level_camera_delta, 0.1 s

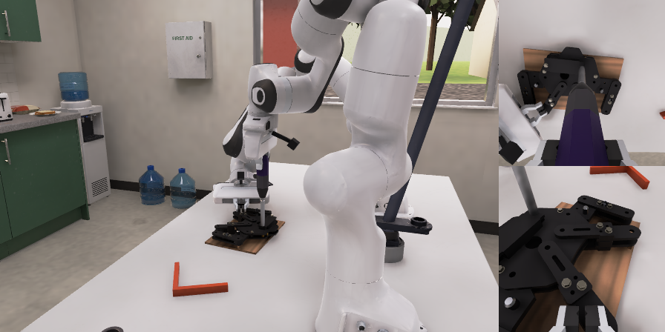R -33 496 1257, 0 45 -89, -100 0 0, 5. L 35 298 1117, -2 100 1, -33 0 -94, 34. Camera 545, 0 26 96, 100 1 0

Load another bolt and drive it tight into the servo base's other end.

R500503500500500500503 L500504499500501500490
